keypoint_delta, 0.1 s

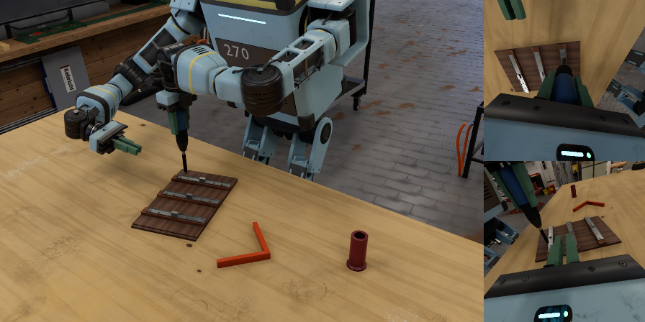R -328 699 1302, 89 23 -39, -41 0 -91, 8. L -197 647 1330, 0 100 0, 64 -1 77, 35. Base. Camera 836, -2 50 87, 100 3 0

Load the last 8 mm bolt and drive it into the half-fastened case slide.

R501500500501500504498500496 L500505501478500473522500527
